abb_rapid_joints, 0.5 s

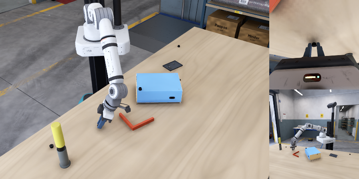R joints -11 68 67 -32 54 120, 726 28 25, 1 -44 -90, 100 3 0, 18. Torso joints 532. Base. Camera 1716 123 978, -80 6 -60, 8 100 0
MoveAbsJ [-10.8,67.7,67.0,-32.1,54.3,119.9], vmax, fine, tool0;
g_MoveTo 17.8;
Set_torso [532.1];
Set_base [0.0,0.0,0.0];

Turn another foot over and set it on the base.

MoveAbsJ [-3.5,64.2,70.3,-6.7,46.0,96.7], vmax, fine, tool0;
g_MoveTo 9.9;
